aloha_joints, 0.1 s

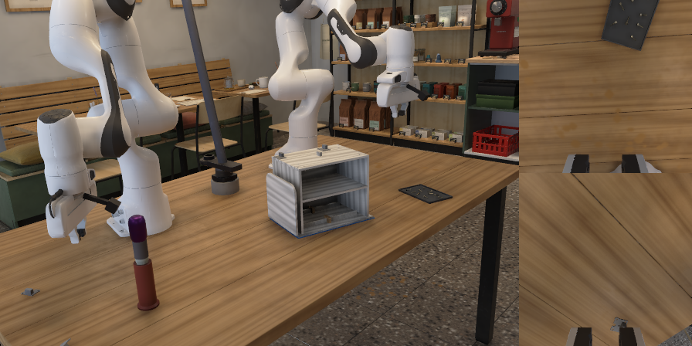R joints -17 -12 -44 165 -19 25 -88, 252 -649 892, 0 1 -100, 69 -72 -1, 20. L joints 28 -29 -41 155 -25 51 -177, 431 439 1008, 0 0 -100, -7 -100 0, 24. Camera 1324 -1063 1343, -70 65 -30, 69 72 -6
[0.486, -0.514, -0.722, 2.706, -0.436, 0.882, -3.090, 0.30, -0.297, -0.206, -0.775, 2.880, -0.329, 0.435, -1.528, 0.25]

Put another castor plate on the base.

[0.486, -0.514, -0.722, 2.705, -0.436, 0.884, -3.089, 0.30, -0.250, -0.053, -0.894, 2.811, -0.113, 0.364, -1.674, 0.25]
